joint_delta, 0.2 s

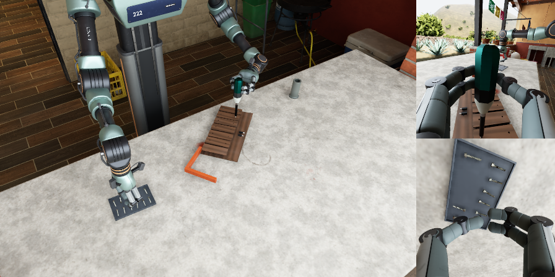R joints 31 15 57 10 -85 -23, 582 -384 49, 6 -6 -100, 96 27 4, 6, tips 0 -12 129, 12 11 130, -12 11 131. L joints -20 30 90 134 -64 -24, 407 209 177, 49 -87 5, -87 -49 1, 27, tips 0 23 145, 12 -21 147, -12 -21 146. Torso joints 781. Base. Camera 1252 -496 964, -59 39 -70, 55 84 0

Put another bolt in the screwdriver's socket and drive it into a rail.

Rt500500500i500500500m500499500 L503495491497494496485t500474489i500523491m500521492 B500500500
